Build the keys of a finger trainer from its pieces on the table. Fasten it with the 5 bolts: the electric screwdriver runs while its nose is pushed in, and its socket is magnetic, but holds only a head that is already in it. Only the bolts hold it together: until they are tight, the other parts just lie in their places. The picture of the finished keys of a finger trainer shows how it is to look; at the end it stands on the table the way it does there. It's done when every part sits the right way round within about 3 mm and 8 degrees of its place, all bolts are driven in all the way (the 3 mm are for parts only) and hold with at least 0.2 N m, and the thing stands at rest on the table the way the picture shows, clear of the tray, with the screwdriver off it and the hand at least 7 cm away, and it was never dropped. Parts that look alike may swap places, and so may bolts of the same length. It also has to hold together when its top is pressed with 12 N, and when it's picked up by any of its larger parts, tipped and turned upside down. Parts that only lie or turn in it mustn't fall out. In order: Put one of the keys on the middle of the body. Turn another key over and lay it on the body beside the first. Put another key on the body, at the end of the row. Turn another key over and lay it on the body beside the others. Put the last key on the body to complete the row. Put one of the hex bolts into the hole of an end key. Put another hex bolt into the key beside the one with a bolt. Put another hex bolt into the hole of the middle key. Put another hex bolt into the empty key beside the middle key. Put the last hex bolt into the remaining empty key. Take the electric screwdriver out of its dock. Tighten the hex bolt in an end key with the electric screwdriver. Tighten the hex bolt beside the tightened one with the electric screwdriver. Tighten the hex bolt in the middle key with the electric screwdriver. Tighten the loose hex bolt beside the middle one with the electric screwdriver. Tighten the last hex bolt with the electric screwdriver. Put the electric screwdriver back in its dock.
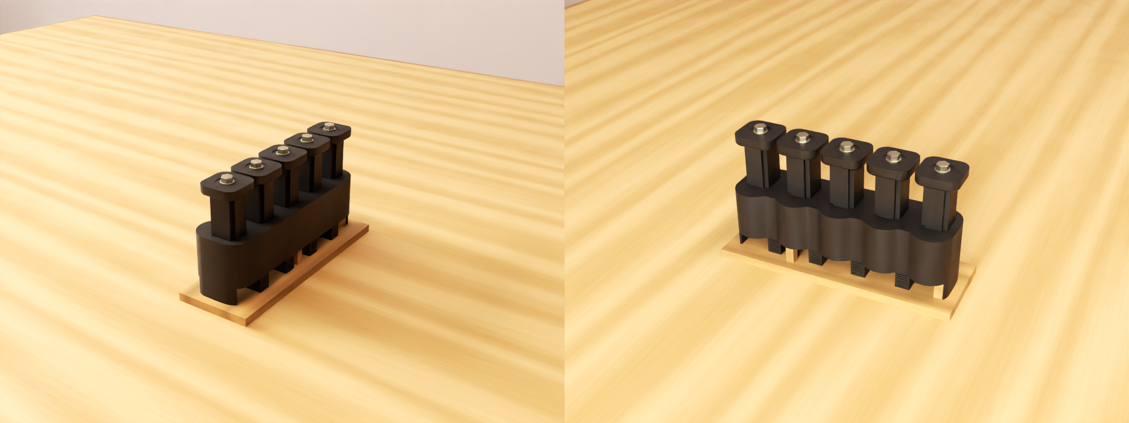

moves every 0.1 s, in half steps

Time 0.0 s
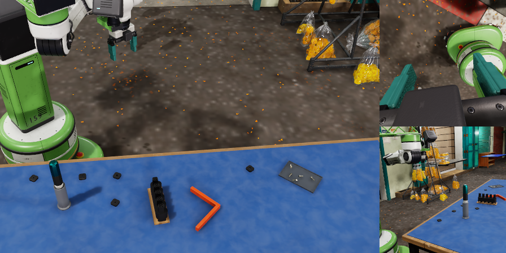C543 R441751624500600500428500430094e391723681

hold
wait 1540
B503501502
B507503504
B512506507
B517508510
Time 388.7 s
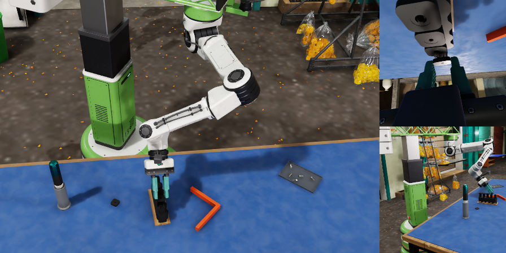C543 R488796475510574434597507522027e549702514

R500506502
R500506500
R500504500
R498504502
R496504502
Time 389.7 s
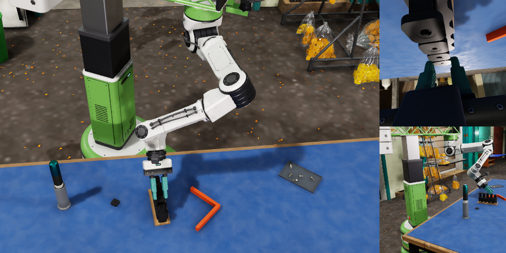C543 R487797475513571431597503522027e545704512

R498500498496500492500
hold
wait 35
R500502500500500500517
hold
hold
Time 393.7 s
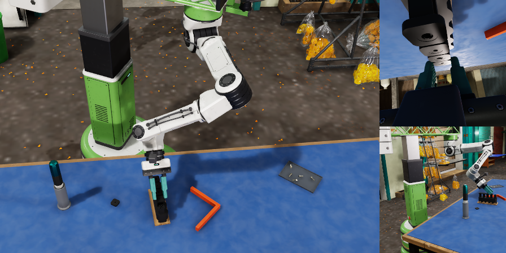C543 R487797475516569430598500522027e543705512

hold
hold
hold
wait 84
R500498500
R500484500
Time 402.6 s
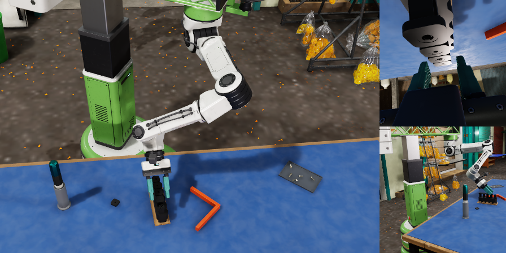C543 R487798475516569430598500522044e543705512

R500464500
R478462502510506496500
R444474507524514491500e466468497
R418492512536522489500
R406506516546530489500
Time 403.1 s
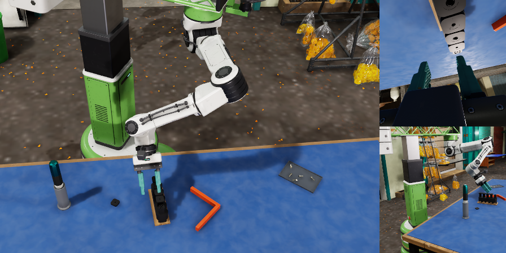C543 R477791477514579440599492512044e537698511

R406518520550534489500
R409526524550536493500
R415538524548536497500e454550491
R420548520546538499500
R432552517542536501500
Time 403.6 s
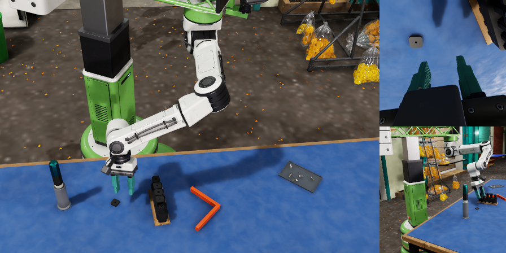C543 R454800482506597476596488475044e525709509

R448554515538532503500
R468556513530526505500e476564503
R482554508520518504500
R492544504510510502500
R496538506504504502500
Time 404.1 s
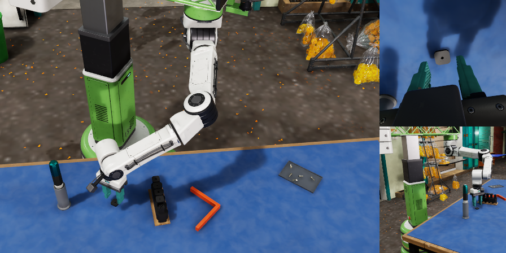C543 R445813485501600500589499455044e518725509

R500518502
hold
R502500498500500500500
hold
hold
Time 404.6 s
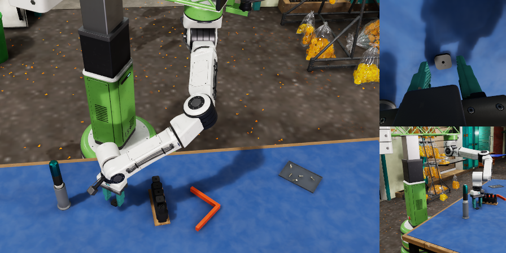C543 R446816485500600500589500454044e518726510

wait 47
R500506502
R500516502
R500520502
R500514500
hold
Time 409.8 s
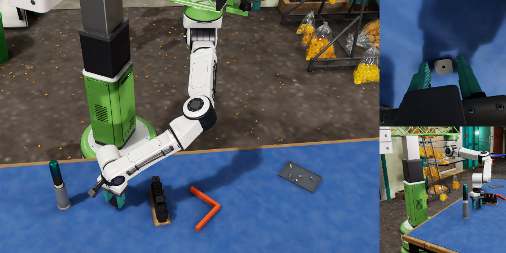C543 R446819485500600500589500454044e518729510

R500502500
R500502500500500500474
hold
hold
hold
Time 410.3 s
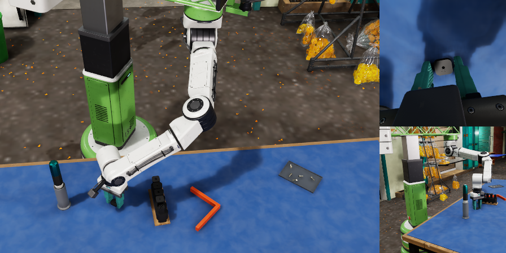C543 R446819485500600500589500454031e517729510

hold
hold
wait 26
R502488500
R502470502e506476494
R508446498500494500500
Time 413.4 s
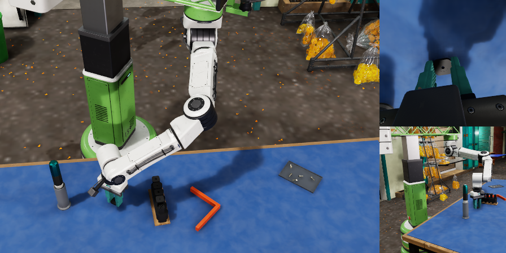C543 R446817485500600500589500454027e518727510

R518430494502482498500
R536422485504472496500
R556428479506466496500e542454499
R569440470504462496500
R579456466504460494500
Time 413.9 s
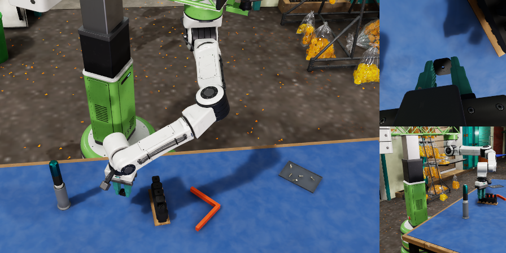C543 R457798481502600503598498478027e529715509

R585472466504460494500e552480507
R589474462504462494500
R587484464504464494500
R583496468504466494500e542494509
R571498472502472494500
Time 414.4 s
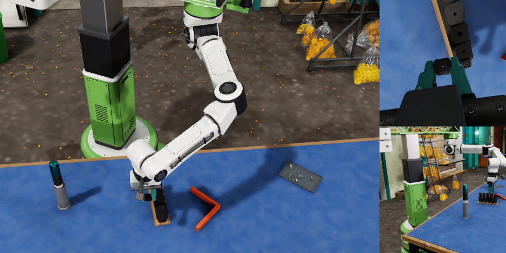C543 R480793472506600508599493512027e542712511

R560504477500480496500
R542508483500488498500
R522516492
R508516498
R502514500
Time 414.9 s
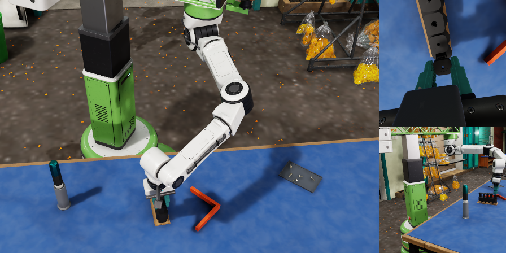C543 R489796468507599509597491522027e546714513

R498508500
R498504500
R498502500
hold
hold
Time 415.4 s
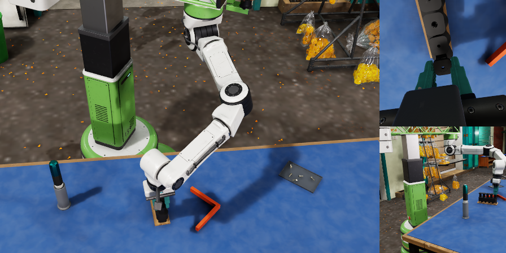C543 R489798468507599509597491522027e546715512

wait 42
R500500500
R500504500502498500500
R500506500
R498506500
R498506502
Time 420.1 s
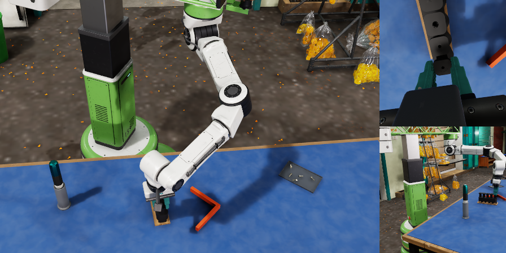C543 R489799468507599510597491523027e545716512

hold
R500504502
hold
R502502502
R502502504
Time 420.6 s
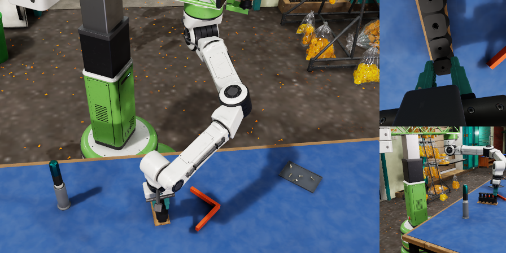C543 R489800468507599510597491523027e545716512

R502502504498500502500
R498500502494500504500
R498500502492500506500
R498500500490500506500
R498500500492500506500
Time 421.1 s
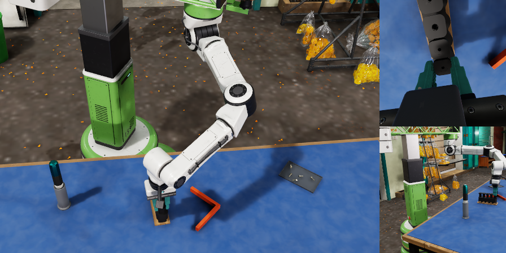C543 R489800468503600503597497523027e549716514

hold
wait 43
R500500500500500500517
hold
hold
hold
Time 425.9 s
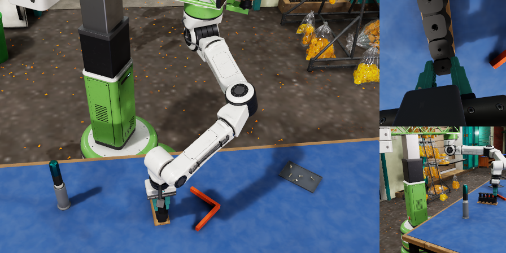C543 R489800468502600502597498523027e550716514

hold
hold
hold
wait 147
R500492502
R504474504
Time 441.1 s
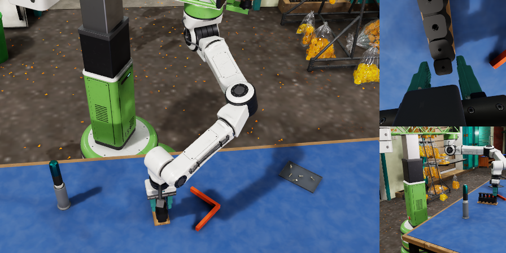C543 R489799468502600502597498523044e551716514

R520464512498496500500
R553472527498484500500e559470523
R583486540500470500472
R599496548500454500500e591478548
R601496550500440500500
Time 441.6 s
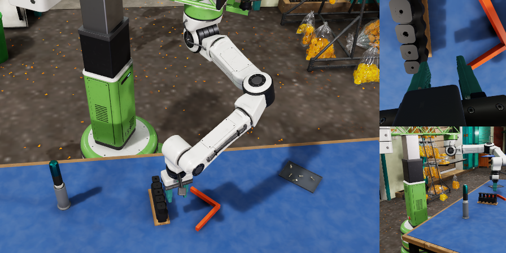C543 R504794476501600501590498543044e567709521

R599498550500434500500
R595500548500432500500e577484560
R597502544500432498500
R599504544500432498500
R601504548500432500500e566488575
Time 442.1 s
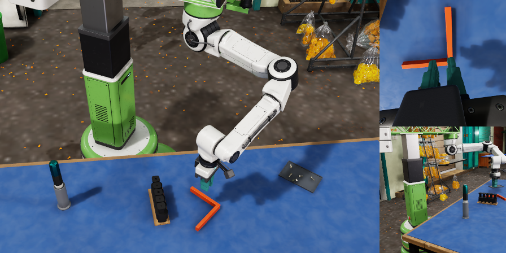C543 R530794488501600501549499587016e588706538

R601502552500432500500
R599504552500432500500
R599506552500430500500e552488581
R597506552500432500500
R595506552500432498500
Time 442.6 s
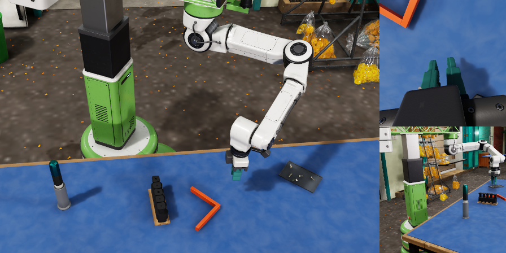C543 R554795501500600501493499600016e603702561

R595510554500432500500e534496583
R595508550500432500500
R595510548500432500500
R595512548500432500500e518500576
R599514550500432500500
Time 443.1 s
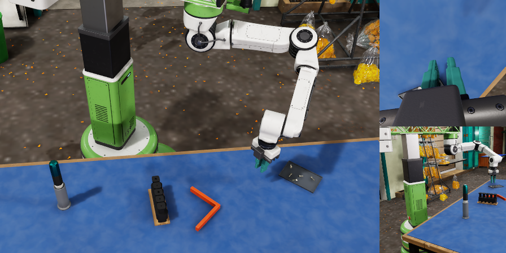C543 R582798515500600501431499572016e610702583

R599518548500432500500
R597524546500432500500e509512562
R591532544500438500500
R583534540500448498500
R571538536500458500500
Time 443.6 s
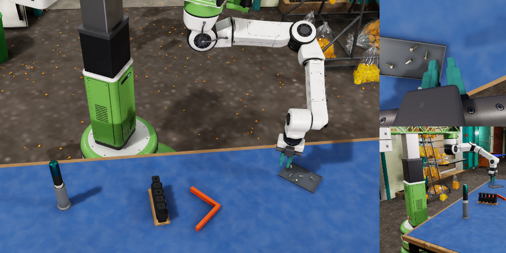C543 R607806527499600500403499523016e613706599

R555538529500472500500
R536542521500486500500e500524512
R516538510500494498500
R504526504
R500510500
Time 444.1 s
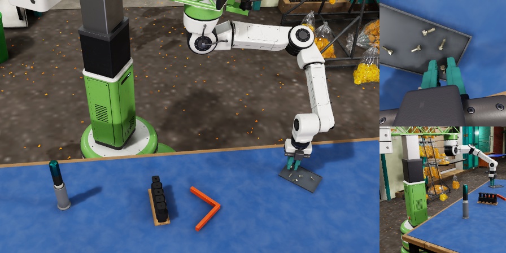C543 R615815532499600500400499508016e613713602

hold
hold
hold
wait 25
R502506502500502500500
R504514502500506500500
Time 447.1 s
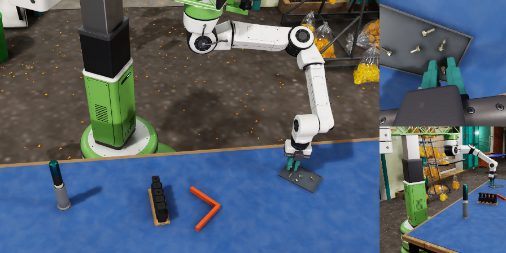C543 R615816532500600500400500509016e613714602

R504516502500506500500
R502510500
R500504500
hold
R498500500500500500484
hold
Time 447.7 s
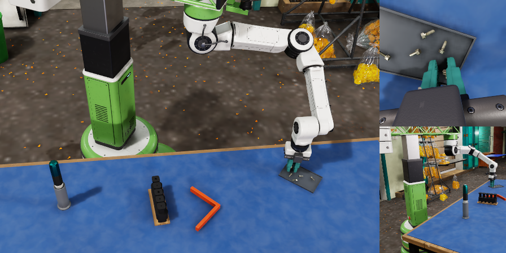C543 R616819532500600500401500512016e613716601

hold
hold
hold
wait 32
R500496500
R500478500
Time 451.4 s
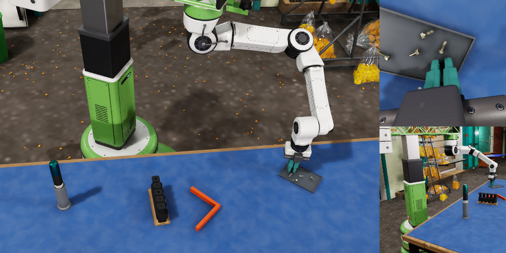C543 R616818532500600500401500512008e613715602

R494458498
R472442487496504506500e500462506
R445434473494510512500
R427440464490516518500
R413454456489520524500
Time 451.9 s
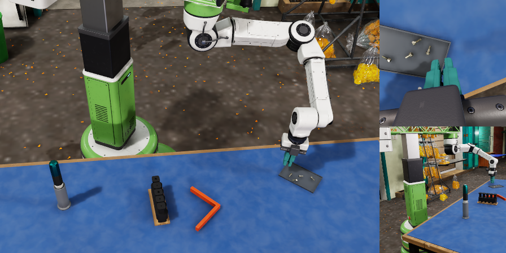C543 R606805527492600496402493518008e613709603

R409462452485522526500
R407470450481524528500e500532496
R403474450479524528500
R397474448479524528500
R393472448477522527500e496548484
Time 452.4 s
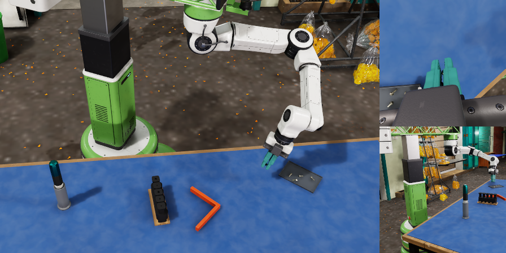C543 R580796514466593485413475541008e613718601

R391478452477522527500
R395480450475522525500
R401482448473520525500e487564474
R401484448473520525500
R399486452471518525500
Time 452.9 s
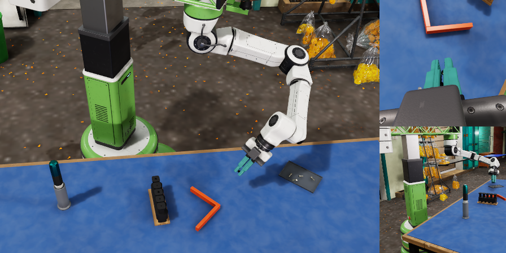C543 R553791501442578474430469564008e610733594

R397488452470518523500e471576471
R399488452468516523500
R397490450468516523500e461578465
R397490450468514523500
R401488448466512521500
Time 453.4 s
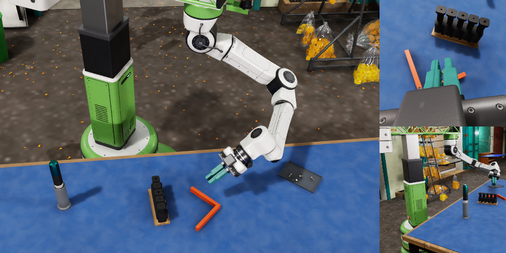C543 R526788488424555466447477582008e600754585

R403490448466510521500e439580461
R401490448466510521500
R399490448466508521500
R405494452468506519500e423566462
R417500456474504515500
